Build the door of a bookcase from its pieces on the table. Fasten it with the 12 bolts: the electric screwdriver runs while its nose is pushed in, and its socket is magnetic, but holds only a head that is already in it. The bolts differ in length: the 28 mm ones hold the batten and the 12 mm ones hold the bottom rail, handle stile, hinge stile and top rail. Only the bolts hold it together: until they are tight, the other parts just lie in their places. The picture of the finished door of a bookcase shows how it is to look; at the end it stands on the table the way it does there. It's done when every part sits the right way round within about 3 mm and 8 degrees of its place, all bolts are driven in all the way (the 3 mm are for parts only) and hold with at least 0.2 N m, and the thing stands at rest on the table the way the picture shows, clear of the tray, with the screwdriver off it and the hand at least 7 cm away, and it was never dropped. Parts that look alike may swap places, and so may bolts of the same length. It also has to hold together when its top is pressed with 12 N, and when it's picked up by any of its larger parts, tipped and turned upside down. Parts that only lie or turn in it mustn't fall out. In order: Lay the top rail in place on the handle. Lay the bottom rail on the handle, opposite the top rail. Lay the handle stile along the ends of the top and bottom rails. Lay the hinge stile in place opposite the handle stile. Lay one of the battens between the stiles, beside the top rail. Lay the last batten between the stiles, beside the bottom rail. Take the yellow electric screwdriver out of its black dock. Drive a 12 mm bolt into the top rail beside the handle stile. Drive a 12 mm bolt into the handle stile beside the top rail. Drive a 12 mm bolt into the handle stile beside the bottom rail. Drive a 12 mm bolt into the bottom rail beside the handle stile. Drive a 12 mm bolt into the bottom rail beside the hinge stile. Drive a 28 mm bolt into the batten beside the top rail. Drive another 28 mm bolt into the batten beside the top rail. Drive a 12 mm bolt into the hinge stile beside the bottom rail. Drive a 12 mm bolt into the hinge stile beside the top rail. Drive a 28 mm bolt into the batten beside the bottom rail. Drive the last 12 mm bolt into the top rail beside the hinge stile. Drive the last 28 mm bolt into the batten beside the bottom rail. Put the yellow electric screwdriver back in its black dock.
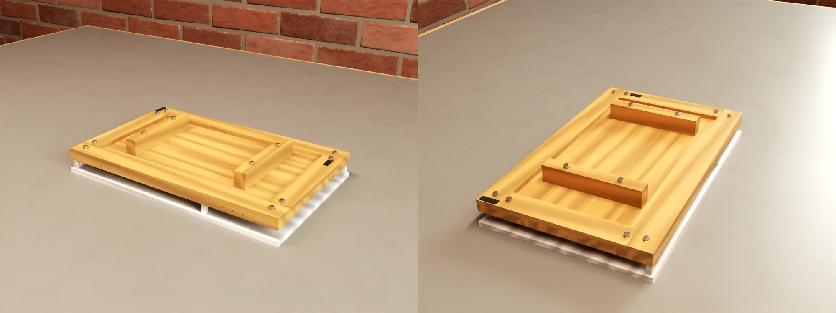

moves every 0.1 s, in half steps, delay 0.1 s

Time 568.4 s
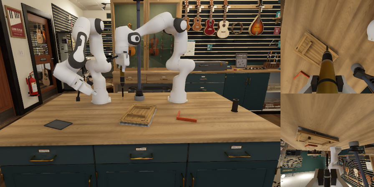C515 R423570511563574524465500594007e410454588 L475539531498600500459500591031e574455594

R438450488470500583500e582494621 L587518537
R444458488471498574500 L579522536
R451472490476498562500 L567526531
R462492491482498550500 L549528522
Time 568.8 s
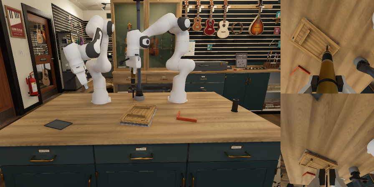C515 R410561509516599506465500594007e424454608 L492544538498600499459500591031e583453608

R473508494488500535500 L531528513
R489516499493500519500 L515522508
R498514501 L506512505
hold
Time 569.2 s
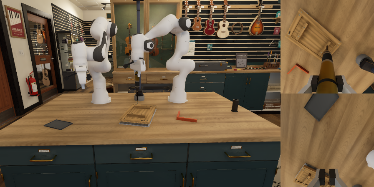C515 R407564508500600501465499594007e427455610 L497549540499600500459500591031e584453610

R500504500
hold
hold
hold
hold
